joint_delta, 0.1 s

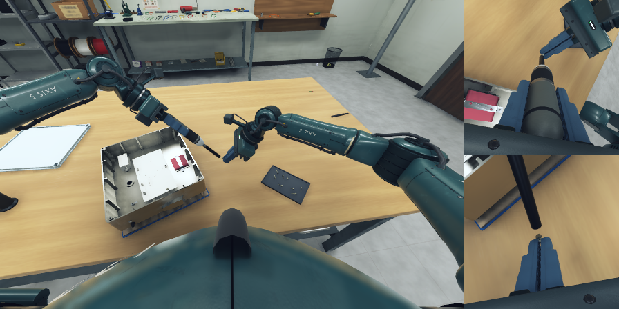R joints 68 25 -80 85 -90 59 -38, 491 18 71, 0 57 -82, 100 1 0, 2. L joints 84 53 -83 95 -62 66 -14, 490 147 202, 1 -64 -76, -76 -50 41, 29. Torso joints 352. Base. Head 0 48. Camera 108 0 518, 67 0 -74, 0 -100 0

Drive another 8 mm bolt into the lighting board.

R501500500500500501501498 L499498500500499498501486 B500500500
